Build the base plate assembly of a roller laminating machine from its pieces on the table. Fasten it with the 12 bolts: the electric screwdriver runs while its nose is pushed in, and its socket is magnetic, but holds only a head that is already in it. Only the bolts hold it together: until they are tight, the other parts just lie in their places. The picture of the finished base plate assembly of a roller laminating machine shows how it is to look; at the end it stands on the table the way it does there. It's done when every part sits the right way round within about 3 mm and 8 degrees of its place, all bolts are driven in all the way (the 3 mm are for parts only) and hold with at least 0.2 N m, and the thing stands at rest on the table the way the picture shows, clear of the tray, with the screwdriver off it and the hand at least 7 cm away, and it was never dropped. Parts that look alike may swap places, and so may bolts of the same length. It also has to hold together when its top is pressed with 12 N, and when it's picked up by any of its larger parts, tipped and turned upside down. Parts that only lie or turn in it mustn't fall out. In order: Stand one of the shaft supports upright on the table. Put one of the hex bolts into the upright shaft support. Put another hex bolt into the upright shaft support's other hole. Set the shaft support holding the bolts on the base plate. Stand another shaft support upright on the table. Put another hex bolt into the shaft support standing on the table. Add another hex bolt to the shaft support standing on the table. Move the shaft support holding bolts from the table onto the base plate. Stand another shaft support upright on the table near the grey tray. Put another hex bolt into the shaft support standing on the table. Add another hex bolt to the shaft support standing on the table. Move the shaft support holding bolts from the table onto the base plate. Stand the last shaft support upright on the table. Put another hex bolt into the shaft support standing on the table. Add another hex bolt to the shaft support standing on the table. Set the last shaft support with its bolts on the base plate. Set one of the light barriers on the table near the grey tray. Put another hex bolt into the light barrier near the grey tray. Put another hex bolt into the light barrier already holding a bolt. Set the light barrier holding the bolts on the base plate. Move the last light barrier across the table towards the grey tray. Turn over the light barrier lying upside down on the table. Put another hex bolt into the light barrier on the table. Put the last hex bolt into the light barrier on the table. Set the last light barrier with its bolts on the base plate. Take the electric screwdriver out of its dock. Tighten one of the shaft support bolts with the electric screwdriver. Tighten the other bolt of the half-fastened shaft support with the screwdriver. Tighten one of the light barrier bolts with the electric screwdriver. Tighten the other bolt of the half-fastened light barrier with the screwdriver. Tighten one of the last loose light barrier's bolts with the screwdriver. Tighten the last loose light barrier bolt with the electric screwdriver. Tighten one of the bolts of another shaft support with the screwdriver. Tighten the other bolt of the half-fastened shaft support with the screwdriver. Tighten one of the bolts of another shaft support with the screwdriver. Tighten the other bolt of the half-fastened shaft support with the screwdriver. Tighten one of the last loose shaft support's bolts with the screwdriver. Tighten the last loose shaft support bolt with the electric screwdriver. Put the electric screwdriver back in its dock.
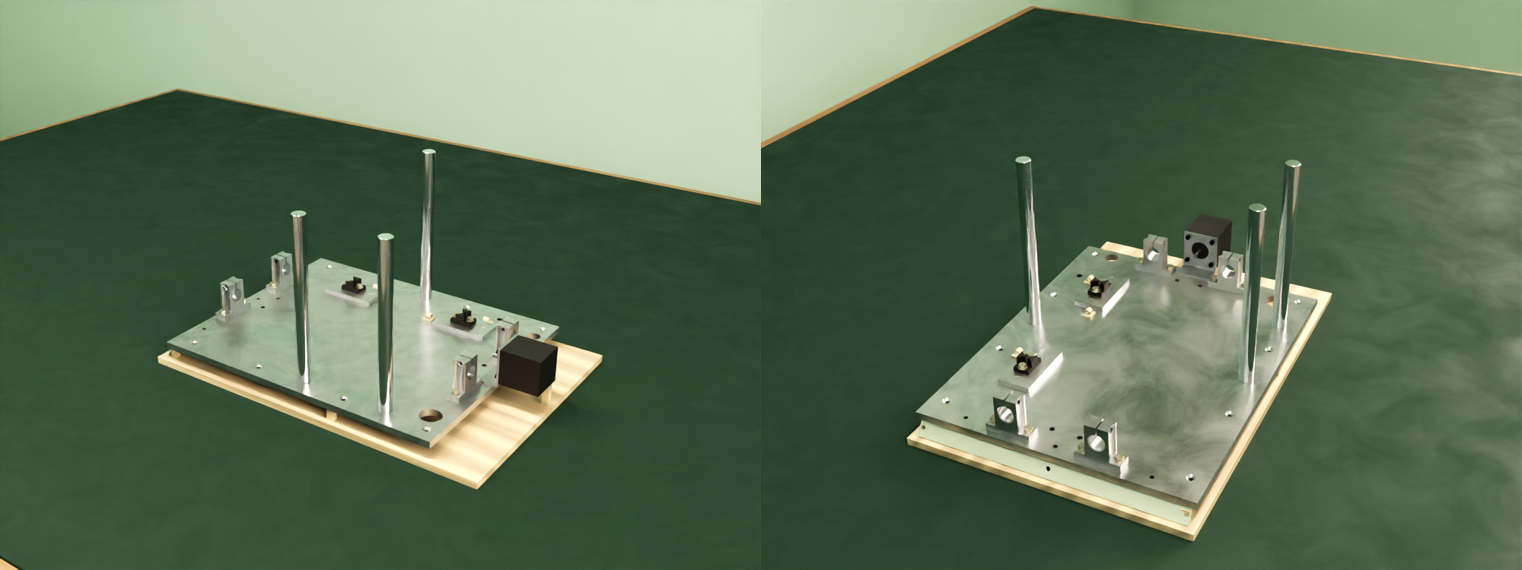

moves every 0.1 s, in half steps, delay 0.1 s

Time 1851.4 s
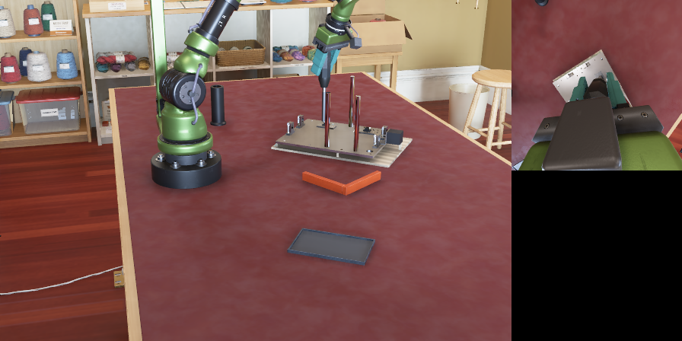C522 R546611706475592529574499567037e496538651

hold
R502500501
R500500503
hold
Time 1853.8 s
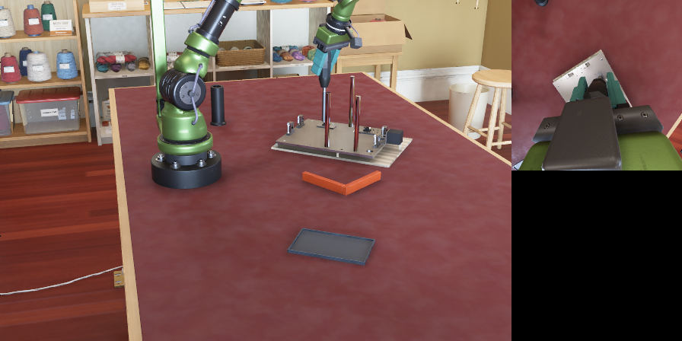C522 R546612707475592529574499567037e496538652

hold
hold
hold
hold
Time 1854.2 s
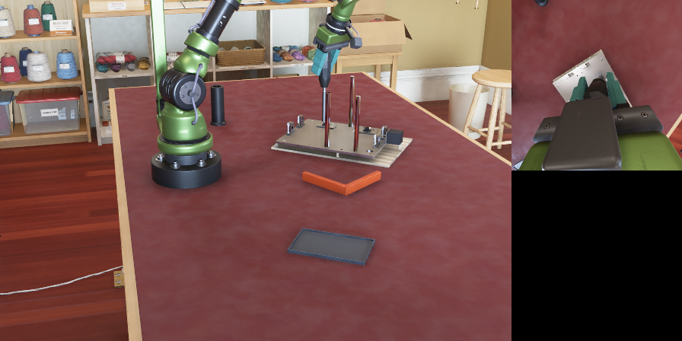C522 R546612707475592529574499567037e496538652

hold
hold
R500500500
R500498500
R500496500502508501500
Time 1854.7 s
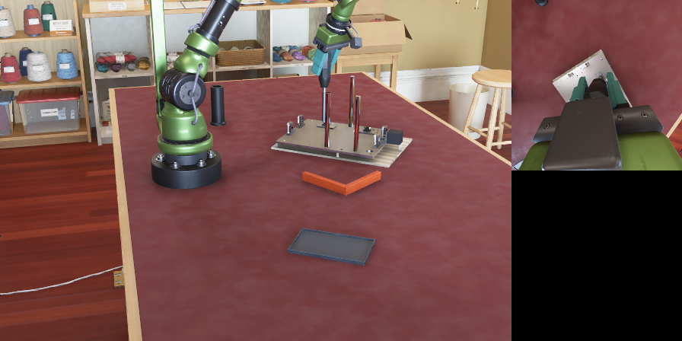C522 R546611707475592529574499567037e496538651

R502496501500522500500
R504496501500534500500
R504496501500538500500
R504496501500538500500
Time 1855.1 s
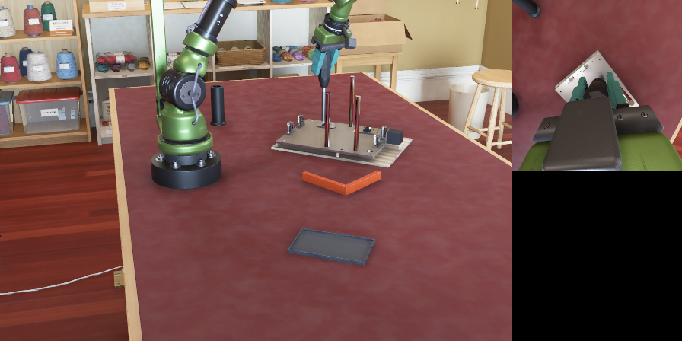C522 R547611707483592535588499547037e493536650

R504498501500536500500
R504498501500528500500
R503500500500514500500
hold
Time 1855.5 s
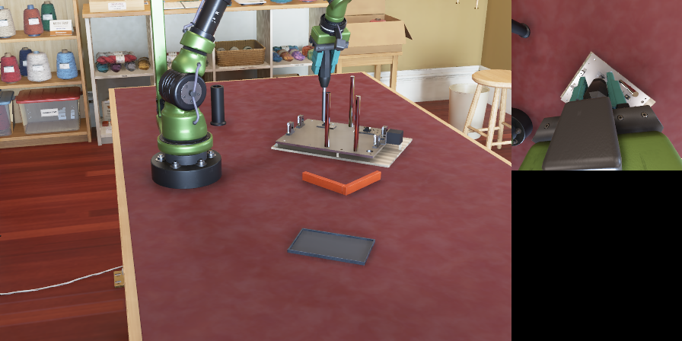C522 R547611707488592537595499532037e490534650

R500500497
hold
R500498500
R500500503
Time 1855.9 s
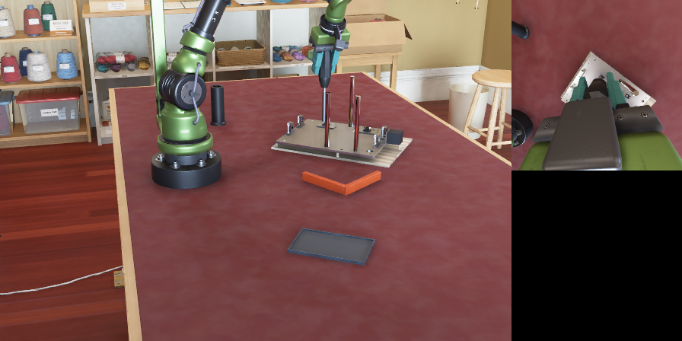C522 R547611707488592537595499532037e490534649

hold
hold
R498500499
hold
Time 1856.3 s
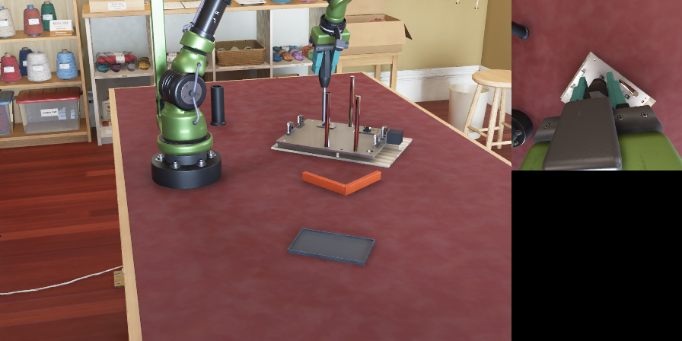C522 R547611707489592537595499532037e490534650

hold
R502498501
hold
hold
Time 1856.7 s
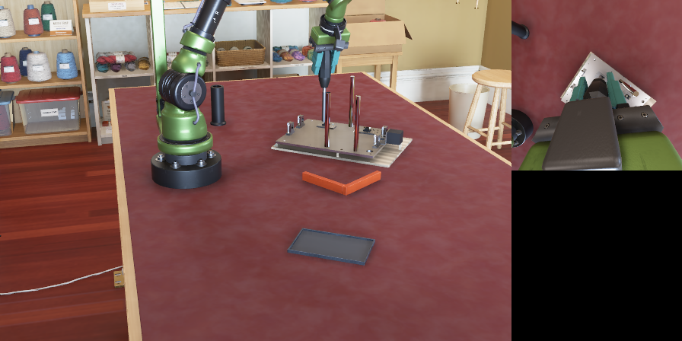C522 R547612707488592537595499532037e490534650

R499498502
hold
R500498503
hold
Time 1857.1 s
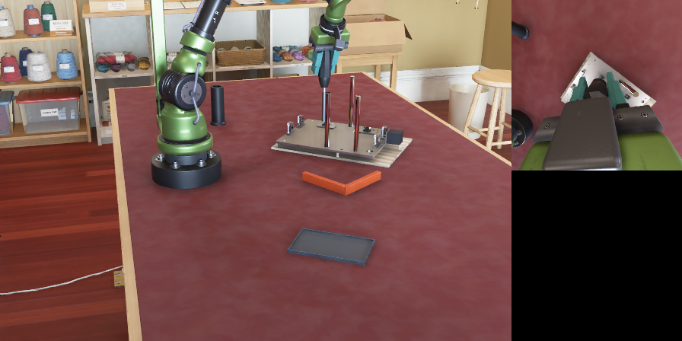C522 R547612708488592537595499532037e490534650

R500500500
hold
R498500499
hold
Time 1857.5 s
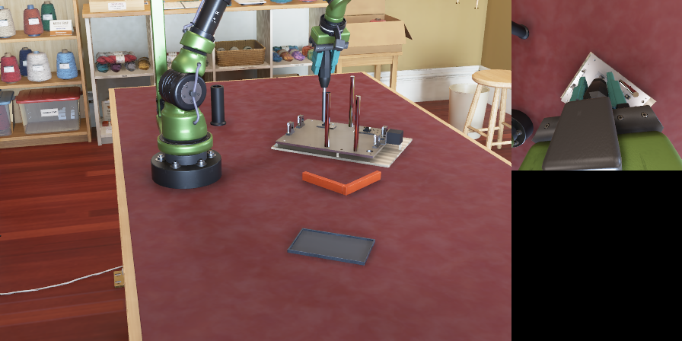C522 R547612708489592537595499532037e490534650

hold
hold
R500500500
hold
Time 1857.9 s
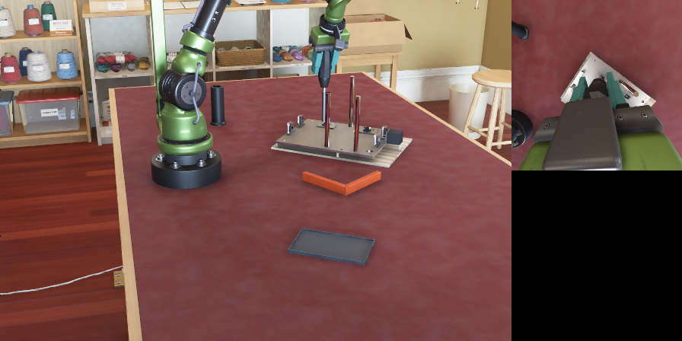C522 R547612707489592537595499532037e490534650

hold
hold
hold
hold
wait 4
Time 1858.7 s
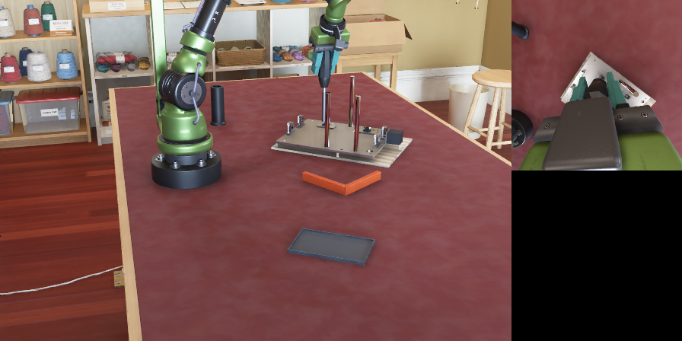C522 R547612707489592537595499532037e490534650

hold
hold
hold
hold
